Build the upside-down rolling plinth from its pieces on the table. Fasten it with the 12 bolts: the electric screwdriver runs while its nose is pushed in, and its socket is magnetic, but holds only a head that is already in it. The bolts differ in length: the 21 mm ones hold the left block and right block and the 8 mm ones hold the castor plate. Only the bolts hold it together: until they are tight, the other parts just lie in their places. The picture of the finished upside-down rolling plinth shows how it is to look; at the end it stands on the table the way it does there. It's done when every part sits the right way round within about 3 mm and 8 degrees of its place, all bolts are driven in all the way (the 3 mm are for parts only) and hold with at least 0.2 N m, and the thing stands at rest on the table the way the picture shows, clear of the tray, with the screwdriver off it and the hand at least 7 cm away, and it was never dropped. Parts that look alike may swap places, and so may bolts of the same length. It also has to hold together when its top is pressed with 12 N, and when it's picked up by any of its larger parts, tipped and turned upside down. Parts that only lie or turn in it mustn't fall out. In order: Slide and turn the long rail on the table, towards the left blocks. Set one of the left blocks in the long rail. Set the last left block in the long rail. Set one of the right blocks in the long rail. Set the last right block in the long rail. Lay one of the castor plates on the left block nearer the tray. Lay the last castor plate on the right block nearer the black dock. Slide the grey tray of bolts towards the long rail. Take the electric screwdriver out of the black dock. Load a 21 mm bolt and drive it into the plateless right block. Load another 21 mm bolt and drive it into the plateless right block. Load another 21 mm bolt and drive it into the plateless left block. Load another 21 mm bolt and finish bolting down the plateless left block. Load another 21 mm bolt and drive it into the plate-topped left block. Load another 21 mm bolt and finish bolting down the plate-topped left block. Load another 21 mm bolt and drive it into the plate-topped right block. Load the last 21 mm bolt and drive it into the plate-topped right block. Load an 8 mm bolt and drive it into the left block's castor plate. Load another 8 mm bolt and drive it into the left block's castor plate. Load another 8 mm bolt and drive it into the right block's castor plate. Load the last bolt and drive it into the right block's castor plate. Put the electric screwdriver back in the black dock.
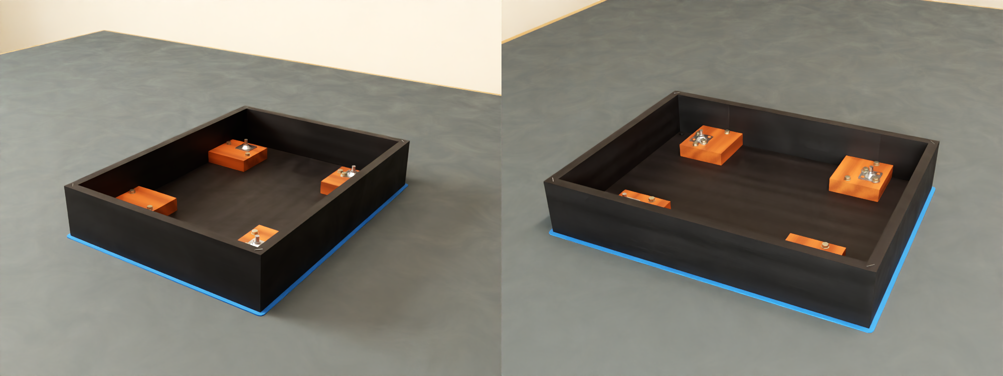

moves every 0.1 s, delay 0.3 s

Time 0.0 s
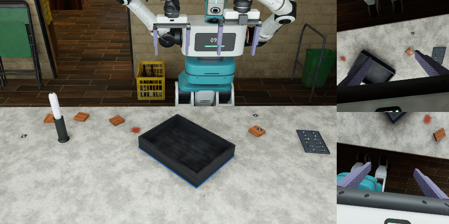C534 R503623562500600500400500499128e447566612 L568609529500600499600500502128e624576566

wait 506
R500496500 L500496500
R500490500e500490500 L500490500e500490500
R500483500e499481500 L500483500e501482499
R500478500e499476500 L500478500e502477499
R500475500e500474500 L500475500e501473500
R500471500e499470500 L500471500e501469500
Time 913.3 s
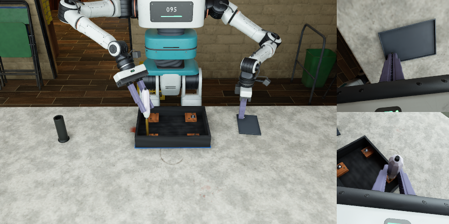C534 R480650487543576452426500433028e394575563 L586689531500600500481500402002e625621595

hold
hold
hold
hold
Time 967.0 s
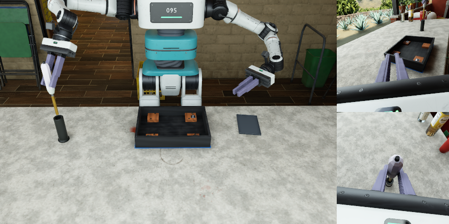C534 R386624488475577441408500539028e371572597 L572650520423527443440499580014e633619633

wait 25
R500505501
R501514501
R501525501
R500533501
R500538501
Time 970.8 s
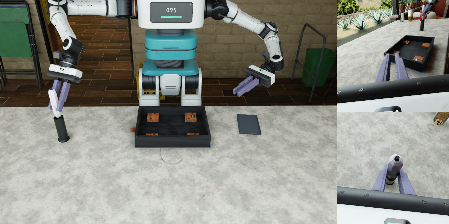C534 R386653488476577441408500539028e371579593 L572650520423527443440499580014e633619633

R499503501
hold
R500501501
R500500501
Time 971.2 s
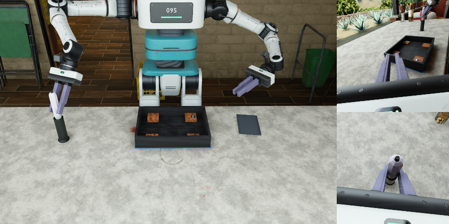C534 R386655488475576440408500538028e371579592 L572650520423527443440499580014e633619633

hold
R500500501501500500500
hold
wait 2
R500501501500500500522
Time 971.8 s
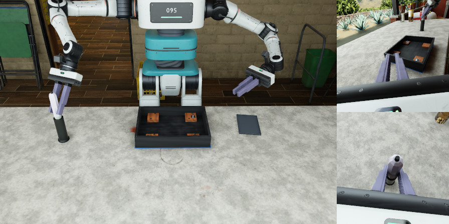C534 R386655488476577441408500538028e371579592 L572650520423527443440499580014e633619633

hold
hold
hold
hold
R500499499
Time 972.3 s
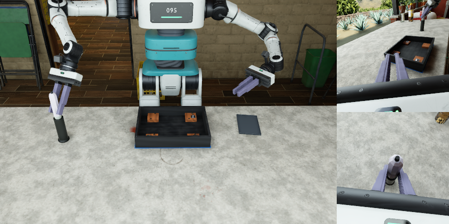C534 R386655488476577441408500538048e371580592 L572650520423527443440499580014e633619633

R502498502
R505497509
R507495517
R509492524
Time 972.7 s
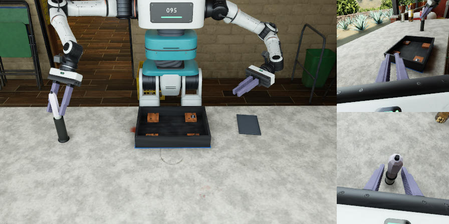C534 R386655488476577441408500538050e371580592 L572650520423527443440499580014e633619633

R510487526
R509481523
R507480517
R505484511
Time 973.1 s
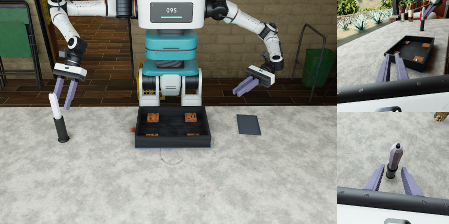C534 R389652497476577441408500538050e369581598 L572650520423527443440499580014e633619633

R503490507
R501495503
hold
hold
